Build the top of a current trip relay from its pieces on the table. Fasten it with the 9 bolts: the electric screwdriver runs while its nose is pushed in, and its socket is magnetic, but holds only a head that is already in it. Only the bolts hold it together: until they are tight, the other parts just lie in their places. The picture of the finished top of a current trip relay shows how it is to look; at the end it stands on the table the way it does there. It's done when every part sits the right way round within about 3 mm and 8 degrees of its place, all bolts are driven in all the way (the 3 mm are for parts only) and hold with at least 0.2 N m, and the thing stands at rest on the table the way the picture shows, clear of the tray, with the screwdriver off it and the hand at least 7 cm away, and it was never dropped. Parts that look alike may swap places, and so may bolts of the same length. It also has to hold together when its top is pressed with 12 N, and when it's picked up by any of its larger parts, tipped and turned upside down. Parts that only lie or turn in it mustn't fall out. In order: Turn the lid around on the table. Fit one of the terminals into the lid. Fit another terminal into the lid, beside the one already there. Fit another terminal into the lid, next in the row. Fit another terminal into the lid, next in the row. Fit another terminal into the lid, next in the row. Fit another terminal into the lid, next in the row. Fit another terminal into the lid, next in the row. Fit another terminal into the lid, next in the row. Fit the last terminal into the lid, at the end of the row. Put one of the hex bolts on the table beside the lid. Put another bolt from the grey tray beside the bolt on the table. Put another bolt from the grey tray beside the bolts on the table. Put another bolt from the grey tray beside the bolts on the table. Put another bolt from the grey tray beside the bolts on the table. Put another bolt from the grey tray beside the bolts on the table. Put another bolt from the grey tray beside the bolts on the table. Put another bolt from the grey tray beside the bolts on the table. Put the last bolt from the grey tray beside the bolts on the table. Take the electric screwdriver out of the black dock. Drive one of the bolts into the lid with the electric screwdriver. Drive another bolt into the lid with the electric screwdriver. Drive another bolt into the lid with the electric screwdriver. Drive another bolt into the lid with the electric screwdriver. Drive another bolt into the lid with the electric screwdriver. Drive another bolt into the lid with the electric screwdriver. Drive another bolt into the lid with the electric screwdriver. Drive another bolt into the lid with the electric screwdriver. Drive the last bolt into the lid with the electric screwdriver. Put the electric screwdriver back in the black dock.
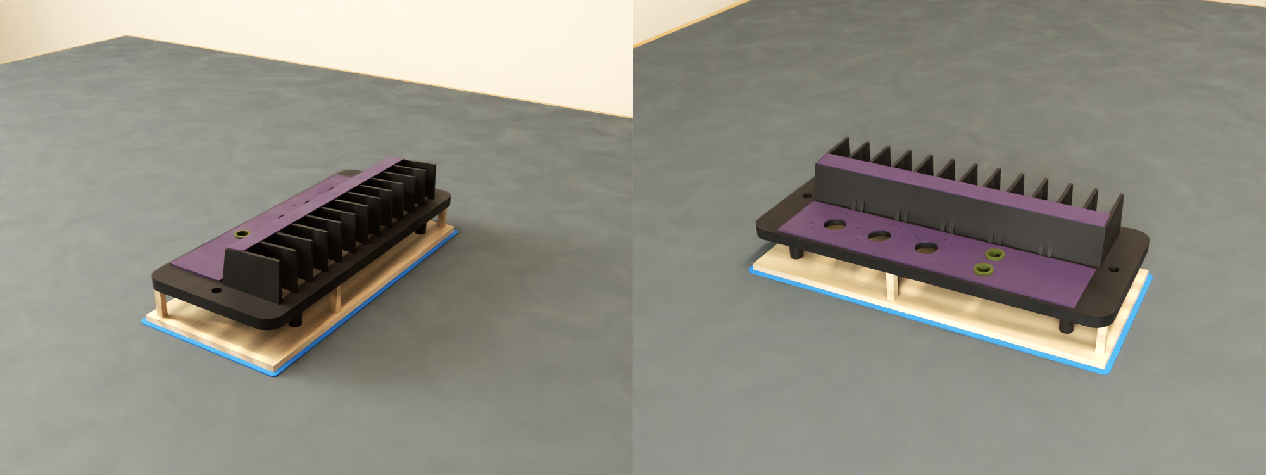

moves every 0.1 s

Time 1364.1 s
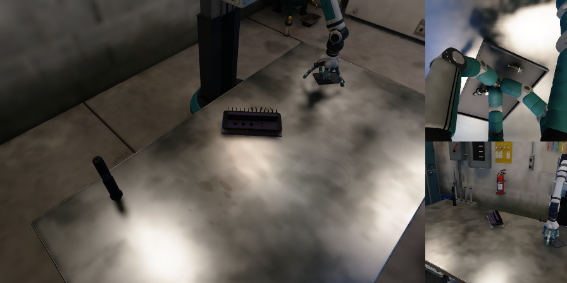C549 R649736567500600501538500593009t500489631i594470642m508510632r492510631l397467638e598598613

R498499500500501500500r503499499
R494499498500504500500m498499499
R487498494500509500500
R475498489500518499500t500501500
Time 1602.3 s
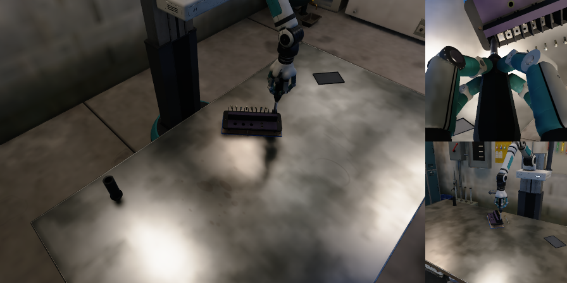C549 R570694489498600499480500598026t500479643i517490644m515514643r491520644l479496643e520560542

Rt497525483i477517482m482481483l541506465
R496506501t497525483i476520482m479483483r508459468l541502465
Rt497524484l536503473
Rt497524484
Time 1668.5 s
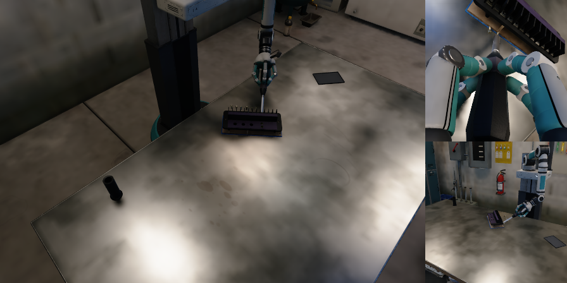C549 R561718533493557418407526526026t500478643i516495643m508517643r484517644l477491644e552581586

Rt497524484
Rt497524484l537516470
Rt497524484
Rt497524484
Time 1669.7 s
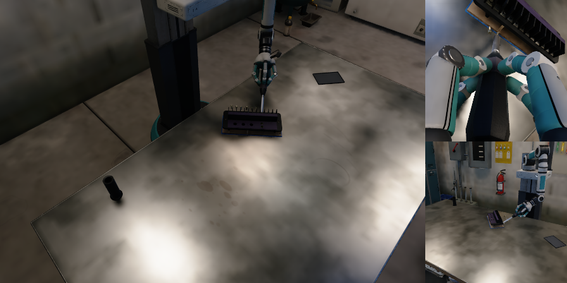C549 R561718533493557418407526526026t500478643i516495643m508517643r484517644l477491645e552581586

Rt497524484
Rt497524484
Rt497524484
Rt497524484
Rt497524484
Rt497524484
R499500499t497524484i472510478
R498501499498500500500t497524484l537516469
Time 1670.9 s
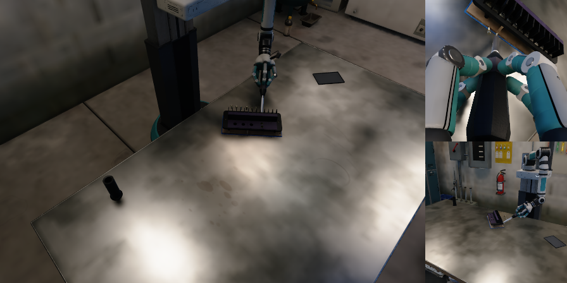C549 R561719533492553415407526525026t500478643i516494643m508517643r484517644l477491644e553586587

Rt497524484
Rt497524484
Rt497524484
Rt497524484
Rt497524484
Rt497524484
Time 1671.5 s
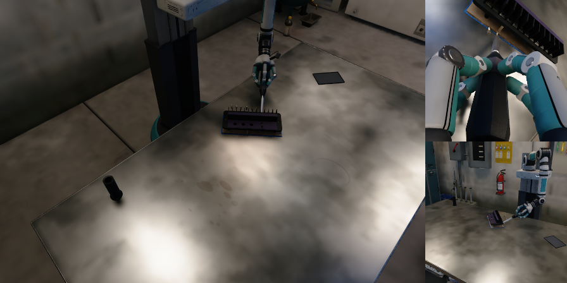C549 R561720533493551414407527524026t500478643i516494643m508517643r484517644l477491644e553587588

Rt497524484
Rt497524484
Rt497524484
Rt497524484
Rt497524484
Rt497524484
Rt497524484
Rt497524484
Rt497524484
Rt497524484
Rt497524484
Rt497524484
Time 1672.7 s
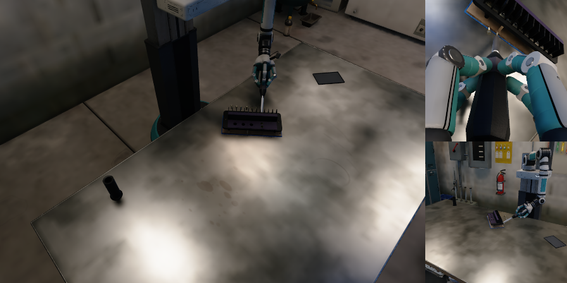C549 R561720533493551414407527524026t500478643i516494643m508517643r484517644l477491644e553587588

Rt497524484i472511479
Rt497524484
R498499497t497524484
R498498496t497524484
R498498496t497524484
R498498496t497524484
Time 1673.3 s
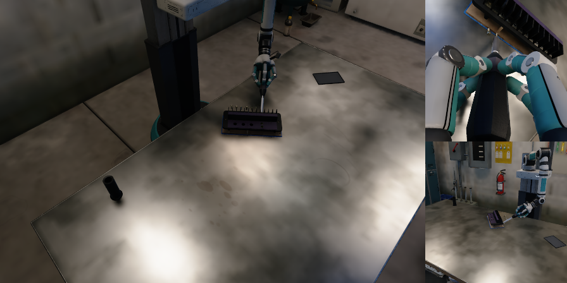C549 R561720533493551415407526524026t500478643i516494644m508517643r484516644l477491644e553586587

R499498496t497524484
Rt497524484m488473479r519466470
R498499497499500500500t497524484
Rt497524484i472511478
Rt497524484
Rt497524484
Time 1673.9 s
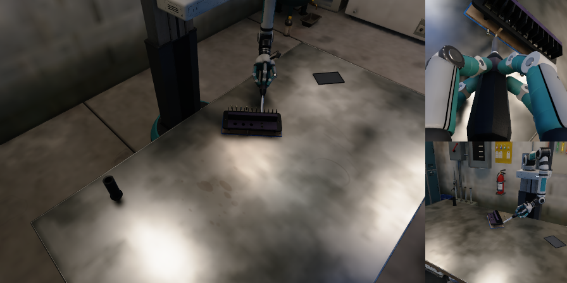C549 R561719533493551414407526524026t500478643i517494644m508517643r484517644l477491644e553586587

Rt497524484
Rt497524484
Rt497524484
Rt497524484
Rt497524484
Rt497524484
Rt497524484
Rt497524484
Rt497524484
Rt497524484
Rt497524484
Rt497524484
Rt497524484
Rt497524484
Rt497524484
Rt497524484
Rt497524484
Rt497524484
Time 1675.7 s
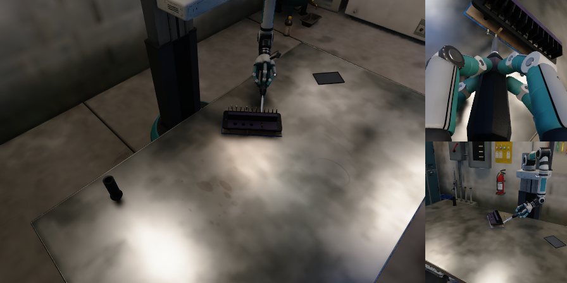C549 R561719533493551414407526524026t500478643i517494644m508517643r484517644l477491644e553586587

Rt497524484
Rt497524484
Rt497524484
Rt497524484
Rt497524484
Rt497524484
Rt497524484
Rt497524484
Rt497524484l537515469
Rt497524484
Rt497524484
Rt497524484l537515470
Rt497524484
Rt497524484
Rt497524484
Rt497524484
Rt497524484
Rt497524484
Rt497524484
Rt497524484
Rt497524484
R498500499t497524484
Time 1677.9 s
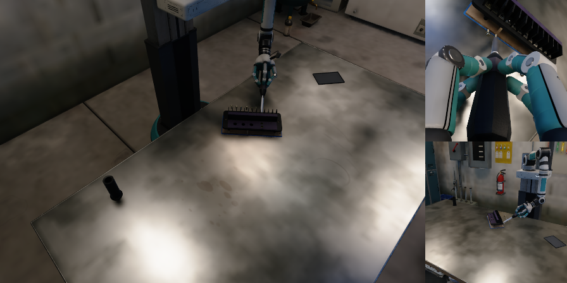C549 R561719533493551414407526524026t500478643i517494644m508517643r484516644l477491644e553586587

R498500501t497524484
R499500502t497524484
R499499501t497524484l537515469
R499499501t497524484
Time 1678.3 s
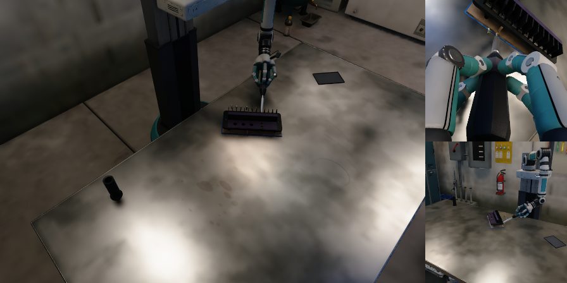C549 R561719534492551414407526524026t500478643i517494644m508517643r484517644l477491644e553586588

Rt497524484
R499499501t497524484
R499499501t497524484
Rt497524484
Rt497524484r519465469
Rt497524484
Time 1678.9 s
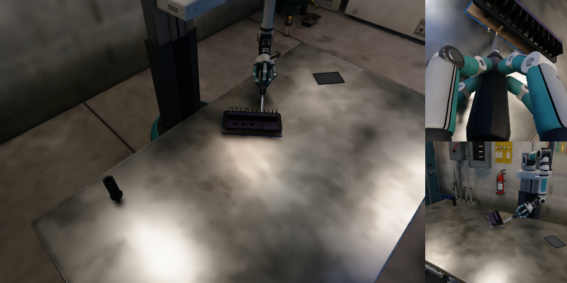C549 R561720534492551414407526524026t500478643i517494644m508517643r484517644l477491644e553587589

Rt497524484
Rt497524484
Rt497524484
Rt497524484
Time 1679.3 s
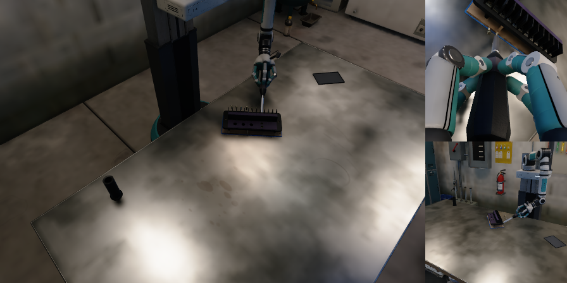C549 R561720534492551414407526524026t500478643i517494644m508517643r484516644l477491644e553587589

Rt497524484
Rt497524484
Rt497524484
Rt497524484
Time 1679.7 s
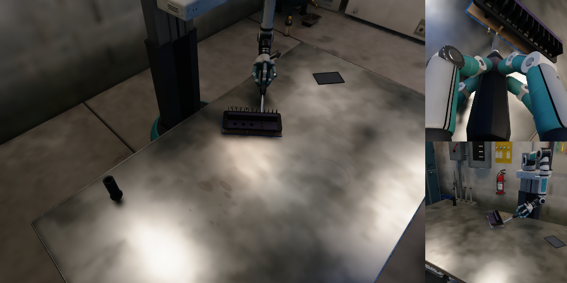C549 R561720534492551414407526524026t500478643i517494644m508517643r484516644l477491644e553587589

Rt497524484
Rt497524484
Rt497524484
Rt497524484
Rt497524484
Rt497524484
Rt497524484
Rt497524484
Rt497524484
Rt497524484
Rt497524484
Rt497524484
Rt497524484
Rt497524484
Rt497524484
Rt497524484
Rt497524484
Rt497524484
Rt497524484
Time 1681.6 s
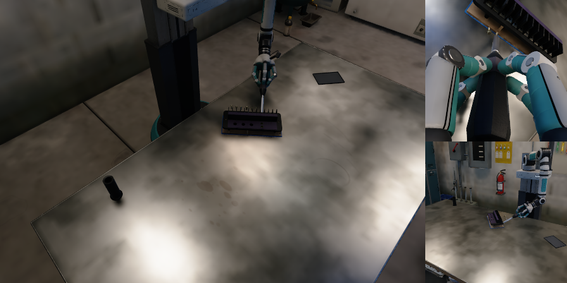C549 R561720534492551414407527524026t500478643i517494644m508517643r484516644l477491644e553587589

Rt497524484
Rt497524484
Rt497524484
Rt497524484
Rt497524484
Rt497524484
Rt497524484
Rt497524484
Rt497524484
Rt497524484
Rt497524484
Rt497524484
Rt497524484
Rt497524484
Rt497524484
Rt497524484
Rt497524484
Rt497524484
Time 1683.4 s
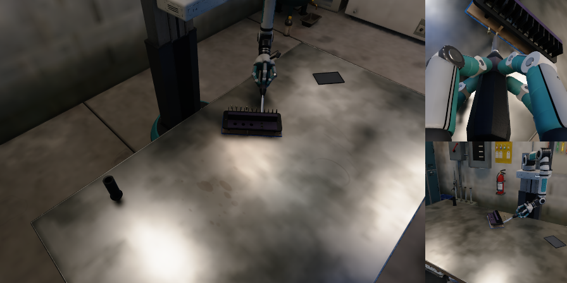C549 R561720534492551414407527524026t500478643i517494644m508517643r484516644l477491644e553587589

R499499501t497524484
R499499502t497524484
R499499502t497524484
R499499502t497524484
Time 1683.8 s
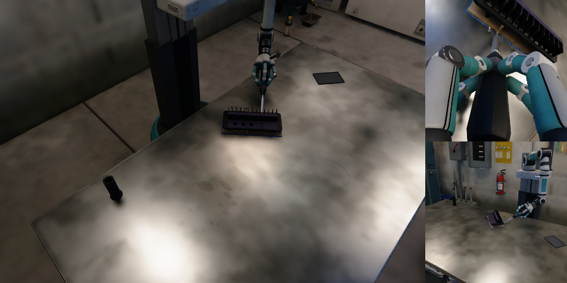C549 R561720534492551414407527524026t500478643i517494644m508517643r484516644l477491644e554587589

Rt497524484
Rt497524484
Rt497524484
Rt497524484
Rt497524484
Rt497524484
Rt497524484
Rt497524484r519466470
Rt497524484
Rt497524484
Rt497524484
Rt497524484
Rt497524484
Rt497524484
Rt497524484
Rt497524484
Rt497524484
Rt497524484
Rt497524484
Rt497524484
Rt497524484
Rt497524484
Rt497524484
Rt497524484
Rt497524484
Rt497524484
Rt497524484
Rt497524484m488473480
Rt497524484
Rt497524484
Rt497524484
Rt497524484
Rt497524484
Rt497524484
Rt497524484
Rt497524484
Rt497524484
Rt497524484
Rt497524484
Rt497524484
Rt497524484
Rt497524484
Rt497524484
Rt497524484
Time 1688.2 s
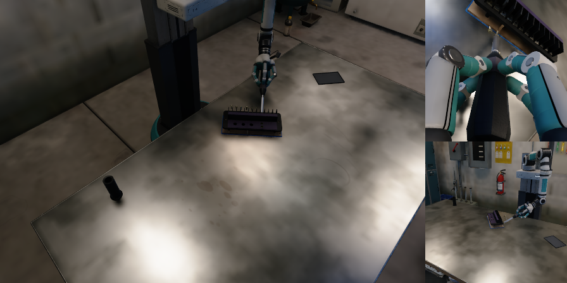C549 R561720535492551414407527524026t500478643i517494644m508517643r484517644l477491644e554587590

Rt497524484
Rt497524484
R499500501499500500500t497524484
R499502503497500500500t497524484
R499504504496500500500t497524484
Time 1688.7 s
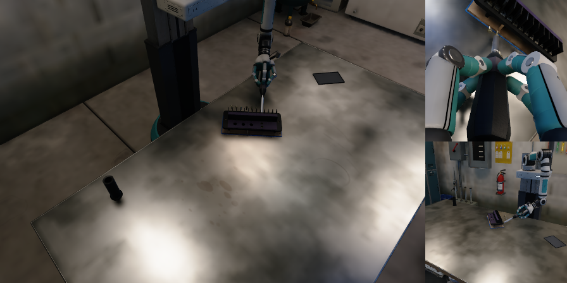C549 R561721535492548413407527523026t500478643i517494644m508517643r484517644l477491644e554589590

R498504503495500500500t497524484l538516468
R498505503495500500500t497524484
R499505503495500500500t497524484l537515469
R499503502t497524484
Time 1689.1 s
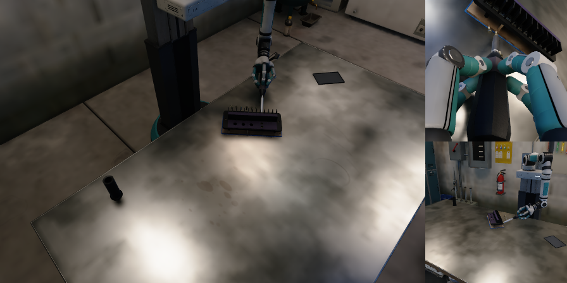C549 R561723536492542410406528521026t500478643i517494644m509517643r484517644l477491644e555595593

Rt497524484
Rt497524484
Rt497524484l538516468
Rt497524484
Rt497524484
Rt497524484l537515469
Rt497524484
Rt497524484
Rt497524484l538516468
Rt497524484
Rt497524484
Rt497524484l537515469
Rt497524484
Rt497524484
Rt497524484l538515468
Rt497524484
Rt497524484
Rt497524484l537515469
Rt497524484
Rt497524484
Rt497524484l538516468
Rt497524484
Rt497524484
Rt497524484l537515469
Rt497524484
Rt497524484
Rt497524484l538515468
Rt497524484
Rt497524484
Rt497524484l537515469
Rt497524484
Rt497524484
Rt497524484l538516468
Rt497524484
Rt497524484
Rt497524484l537515469
Rt497524484
Rt497524484
Rt497524484l538515468
Rt497524484
Rt497524484
Rt497524484l537515469
Rt497524484
Rt497524484
Rt497524484l538516468
Rt497524484
Rt497524484
Rt497524484l537515469
Rt497524484
Rt497524484
Rt497524484l538515468
Rt497524484
Rt497524484
Rt497524484l537515469
Rt497524484
Rt497524484
Rt497524484l538516468
Rt497524484
Rt497524484
Rt497524484l537515469
Rt497524484
Rt497524484
Rt497524484l538515468
Rt497524484
Rt497524484
Rt497524484
Rt497524484l537515469
Rt497524484r519465470
Rt497524484l537515468
Rt497524484
Rt497524484
Rt497524484
Rt497524484r519465469
Rt497524484
Rt497524484
Rt497524484
Rt497524484
Rt497524484
Rt497524484
Rt497524484
Rt497524484
Rt497524484
Rt497524484
Rt497524484
Rt497524484
Rt497524484
Rt497524484
Rt497524484
Rt497524484
Rt497524484
Rt497524484
Rt497524484
Rt497524484
Rt497524484
Rt497524484
Rt497524484
Rt497524484
R499496500501500500500t497524484m487473479
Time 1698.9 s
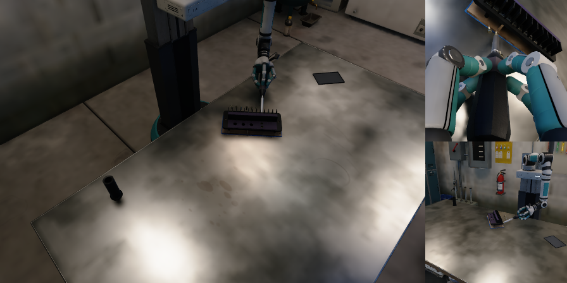C549 R561723536492542410406528521026t500478643i517494644m508517643r484517644l477491644e555596594

R500490500504500500500t497524484
R500485500507500499500t497524484
R500483500508500499500t497524484l537516469
R500484501508500499500t497524484
